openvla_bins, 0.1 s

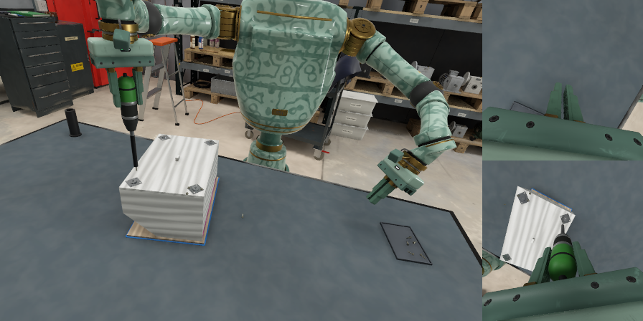R -245 -132 582, -10 85 51, -80 23 -55, 34. L 376 107 763, -54 74 41, -12 -55 83, 6. Base. Camera 574, 10 -86 -51

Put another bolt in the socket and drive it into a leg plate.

128 131 130 128 128 128 58 146 135 131 129 130 121 19 128 128 128
